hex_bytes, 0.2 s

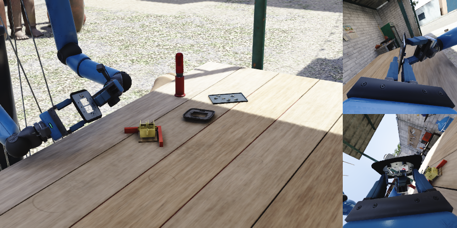R -302 585 1421, 84 -35 41, 50 79 -35, 70. L -259 581 1465, -28 -2 -96, -78 59 22, 15. Base. Camera 740, -1 39 92, 100 2 0

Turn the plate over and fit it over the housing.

8008008008008008005C480B80380C800800800FFF800800800
